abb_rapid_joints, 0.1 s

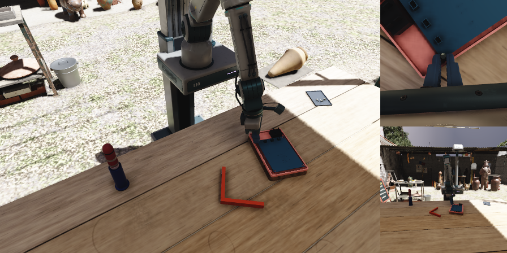R joints 17 39 10 118 19 15 -68, 539 -28 46, 19 16 -97, 66 -75 1, 8. Torso joints 506. Base. Camera 940 -530 688, -63 35 -69, 50 87 -2
MoveAbsJ [16.8,39.3,10.2,117.7,18.6,14.8,-68.5], vmax, fine, tool0;
g_MoveTo 8.2;
Set_torso [506.0];
Set_base [0.0,0.0,0.0];

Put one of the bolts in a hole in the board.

MoveAbsJ [16.9,39.4,10.3,117.7,18.4,14.9,-68.6], vmax, fine, tool0;
g_MoveTo 0.2;
